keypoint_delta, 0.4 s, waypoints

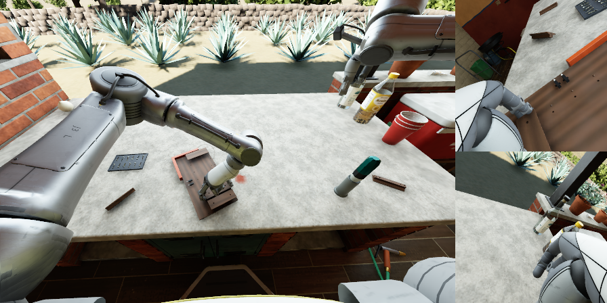R 387 227 503, 0 100 0, 61 0 79, 30, tips 14 19 123, 16 83 123, 7 47 80, -11 44 71. L -41 520 300, -2 100 0, 87 2 49, 99, tips 9 7 134, 26 -107 137, 7 -109 136, -11 -47 60. Base. Camera 544, 0 72 69, 100 0 0

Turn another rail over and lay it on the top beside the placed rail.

R500500500503500504497500496t500500500m500500500r500500500 L499500500494501495502498499t500500500i500500499m500500500r500501502 B500500500
